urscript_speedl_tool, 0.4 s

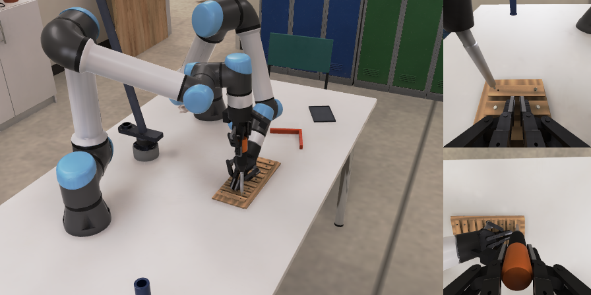R 49 792 1309, 3 100 -2, -47 0 -88, 32. L 35 973 1363, -37 64 -67, -88 0 48, 8. Camera 1013, -1 52 85, 100 2 0

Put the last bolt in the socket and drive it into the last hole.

speedl(in_tool([-0.005, 0.004, 0.015, 0.00, 0.00, 0.00]), a=5) # right
rq_move(211) # right
speedl(in_tool([0.000, 0.000, 0.000, 0.00, 0.00, 0.00]), a=5) # left
rq_move(228) # left
